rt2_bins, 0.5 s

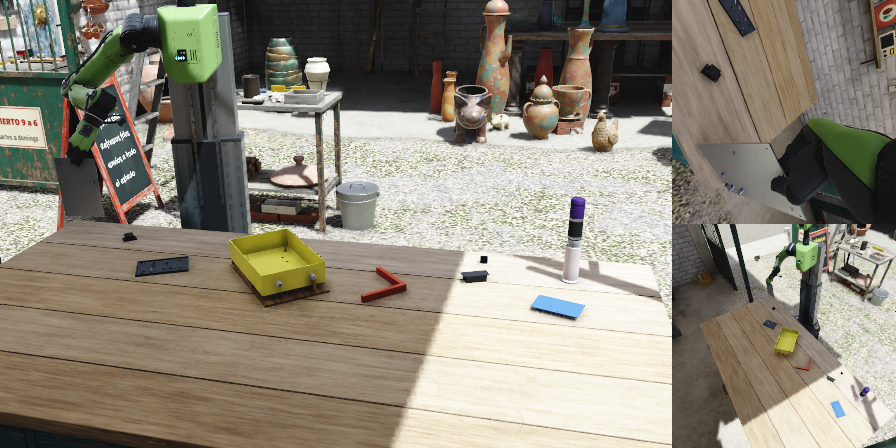R 272 -372 979, -20 -53 -82, 98 -8 -19, 0, tips 17 30 123, 22 42 123, 5 40 121, -10 43 56. Base. Camera 2460 430 1590, -93 2 -37, 3 100 -3

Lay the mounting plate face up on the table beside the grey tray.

0 128 128 128 127 128 126 255 128 128 128 128 127 127 128 127 127 128 128 128 128 128 128
